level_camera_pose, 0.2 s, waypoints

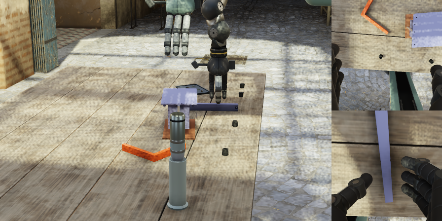R 183 516 1867, 1 100 0, 8 0 100, 42, tips 0 -30 145, 23 29 147, 0 29 147, -23 29 147. L 39 260 1479, 0 100 0, 20 0 98, 126, tips 0 76 145, 23 -74 147, 0 -74 147, -23 -74 147. Camera 568, 0 29 96, 100 1 0
R546629717501600500508500600042t500500500i500500500m500500500r500500500 L510565620500600500520500598126t500500500i500500500m500500500r500500500

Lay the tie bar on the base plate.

R546632716501600500508500600043
